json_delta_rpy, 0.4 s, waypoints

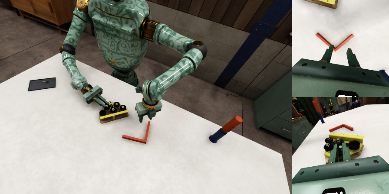R 489 177 55, 10 97 -22, 99 -11 -1, 14. L 497 435 133, 0 0 -100, -76 65 0, 43. Base. Camera 852 522 711, -63 -19 -75, -44 89 14

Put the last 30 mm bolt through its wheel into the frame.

{"right": {"position": {"x": -0.2, "y": -0.5, "z": -0.6}, "grip": 0.26}, "left": {"position": {"x": 0.0, "y": -0.1, "z": 0.0}, "rotation": {"roll": -0.1, "pitch": -0.1, "yaw": 0.0}}}
